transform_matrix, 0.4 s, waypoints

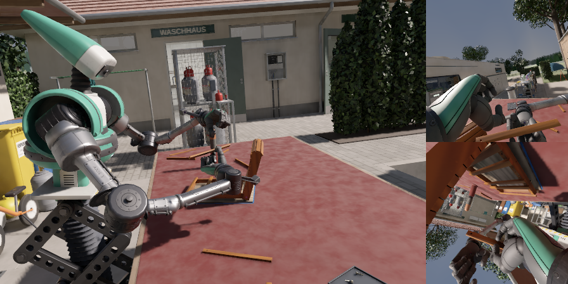R 480 -6 211, 2 75 66, -40 61 -68, 2, tips 17 34 107, 19 57 108, 7 44 65, -10 42 57, -22 41 52. L 500 -14 280, -2 -83 -55, -47 50 -73, 13, tips 17 -27 107, 18 -67 108, 6 -43 74, -10 -40 66, -22 -39 59. Base. Camera 357 -1045 481, 11 97 -22, 99 -14 -9
right matrix: 0.916 -0.400 0.021 0.480 0.251 0.612 0.750 -0.006 -0.313 -0.682 0.661 0.211; gripper: 0.002; thumb: 0.017 0.034 0.107; index: 0.019 0.057 0.108; middle: 0.007 0.044 0.065; ring: -0.010 0.042 0.057; little: -0.022 0.041 0.052
left matrix: -0.882 -0.472 -0.022 0.500 -0.245 0.495 -0.834 -0.014 0.404 -0.730 -0.552 0.280; gripper: 0.013; thumb: 0.017 -0.027 0.107; index: 0.018 -0.067 0.108; middle: 0.006 -0.043 0.074; ring: -0.010 -0.040 0.066; little: -0.022 -0.039 0.059
base: 0.000 0.000 0.000

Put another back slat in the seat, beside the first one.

right matrix: 0.914 -0.406 0.026 0.480 0.250 0.610 0.752 -0.006 -0.321 -0.681 0.658 0.210; gripper: 0.000; thumb: 0.018 0.037 0.104; index: 0.020 0.052 0.106; ring: -0.011 0.042 0.057; little: -0.021 0.041 0.053
left matrix: -0.902 -0.432 -0.008 0.495 -0.245 0.527 -0.813 -0.031 0.356 -0.732 -0.582 0.269; thumb: 0.017 -0.027 0.106; index: 0.017 -0.067 0.108; little: -0.021 -0.039 0.058
